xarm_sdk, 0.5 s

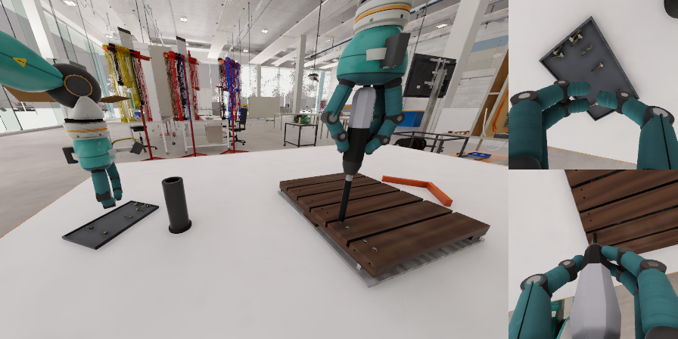R 456 -190 194, 1 0 -100, 0 -100 0, 19, tips 0 -18 144, 12 18 146, -12 18 146. L 549 284 48, 0 0 -100, -86 -51 0, 7, tips 0 12 129, 12 -11 131, -12 -11 131. Base. Head -4 20. Camera 196 -7 248, 94 -7 -34, -8 -100 0
right.set_servo_cartesian([455.9, -189.5, 194.1, 179.9, -0.8, 0.3])
right.set_gripper_position(126)
right.move_thumb(0.0, -17.7, 144.3)
right.move_index(11.5, 17.9, 145.5)
right.move_middle(-11.5, 18.4, 145.7)
left.set_servo_cartesian([549.1, 284.1, 47.8, 180.0, -0.2, -59.1])
left.set_gripper_position(44)
left.move_thumb(0.0, 12.3, 129.3)
left.move_index(11.5, -11.3, 130.9)
left.move_middle(-11.5, -11.4, 130.6)
base.move(0.0, 0.0, 0.0)
head.move(-4.3, 20.0)

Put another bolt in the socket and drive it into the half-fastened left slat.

right.set_servo_cartesian([455.6, -189.7, 187.0, 179.8, -0.6, 0.2])
right.set_gripper_position(25)
right.move_thumb(0.0, 6.3, 132.3)
right.move_index(11.5, -2.8, 137.1)
right.move_middle(-11.5, -3.2, 136.9)
left.set_servo_cartesian([549.0, 283.9, 48.0, 180.0, -0.2, -59.1])
left.move_thumb(0.0, 12.7, 129.5)
left.move_index(11.5, -11.7, 130.8)
left.move_middle(-11.5, -11.3, 130.7)
head.move(-4.2, 20.0)
